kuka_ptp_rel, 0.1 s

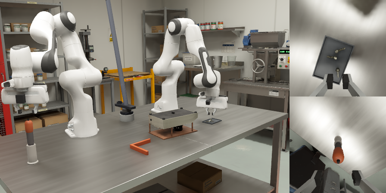R joints -2 -25 -61 145 -29 51 4, 258 -745 1006, 0 0 -100, 71 71 0, 55. L joints 10 13 -8 155 71 17 44, 428 375 811, 10 -26 -96, -93 -36 0, 18. Camera 1541 -1150 1297, -75 64 -19, 65 76 -3

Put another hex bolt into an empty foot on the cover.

L: PTP_REL {A1 -0.24, A2 0.97, A3 0.46, A4 -0.54, A5 2.08, A6 -0.28, A7 -1.25}
